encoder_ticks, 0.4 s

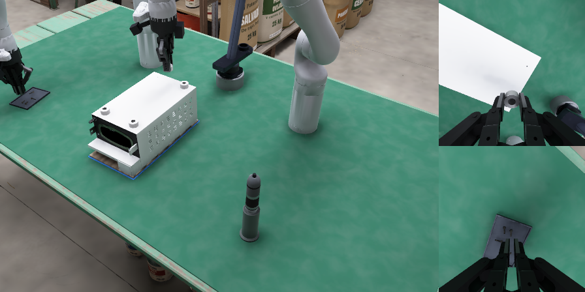R joints -36 45 -27 96 27 46 31, 521 -491 59, 0 0 -100, 56 -83 0, 7. L joints 22 32 -54 98 28 66 -24, 285 -27 209, -1 1 -100, -86 -50 0, 24. Camera 1078 749 826, -61 -45 -65, -60 80 1
1635,2560,1739,3138,2350,2570,2403,7,2296,2410,1428,3158,2364,2798,1771,24

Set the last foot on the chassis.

1635,2560,1739,3137,2350,2570,2403,8,2399,2465,1469,3088,2393,2806,1722,0
